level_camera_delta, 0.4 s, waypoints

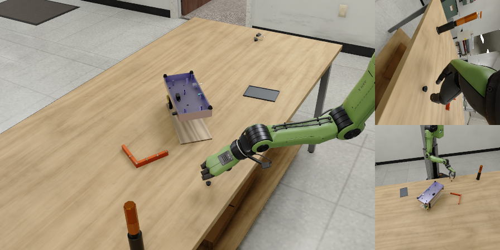R 44 884 953, -32 81 48, -83 0 -55, 17, tips 15 24 125, 15 69 125, 6 44 74, -10 40 66. Base. Camera 937, -2 58 81, 100 4 0

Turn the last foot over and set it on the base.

R494524502528464527499t500500500i499500500m500500499r500500500 B500500500
